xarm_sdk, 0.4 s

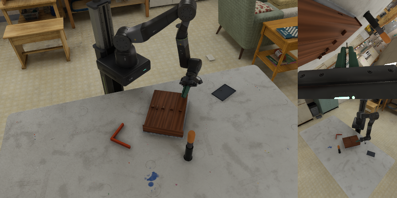R 523 45 130, 30 -86 -42, 84 3 54, 6. Base. Camera 1118 -838 1172, -50 49 -71, 72 69 -3
arm.set_servo_cartesian([523.1, 44.8, 129.9, 128.0, 47.2, 49.0])
arm.set_gripper_position(46)
base.move(0.0, 0.0, 0.0)

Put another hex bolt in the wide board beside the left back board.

arm.set_servo_cartesian([503.4, -14.4, 126.6, 159.8, 67.1, 96.8])
arm.set_gripper_position(0)
base.move(0.1, 0.1, 0.0)
